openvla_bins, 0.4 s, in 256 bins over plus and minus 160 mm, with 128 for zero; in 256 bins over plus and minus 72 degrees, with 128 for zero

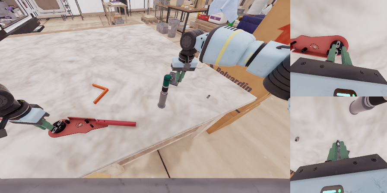R 191 -97 555, -1 66 75, -100 -1 0, 11. L -439 136 432, 0 66 75, -100 -5 5, 18. Base. Head 0 49. Camera 481, 0 -65 -76

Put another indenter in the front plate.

79 93 129 129 109 106 20 128 128 128 128 128 128 43 128 128 128 128 128
